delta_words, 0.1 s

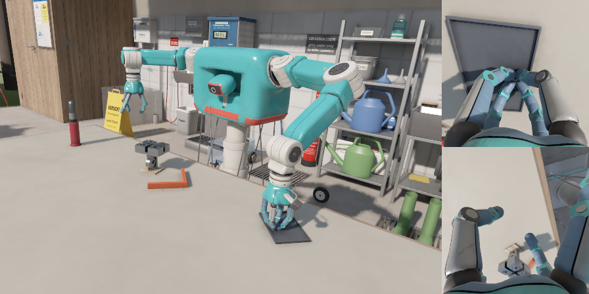R -360 291 1346, 1 100 0, 96 -1 -29, 46, tips 0 -30 123, 96 0 109, 0 30 123, -96 0 109. L 174 454 739, 0 100 0, -48 0 -88, 6, tips 0 9 123, 10 0 123, 0 -10 123, -10 0 123. Base. Camera 470, 2 31 95, 100 -6 0

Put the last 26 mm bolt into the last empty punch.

R near 1 tipaway 0 close 1t500500500i499500501m500500500r500500500 L right 1 down 4 tipaway 0 close 6t500494497i493500496m500508496r508500496 B500500500
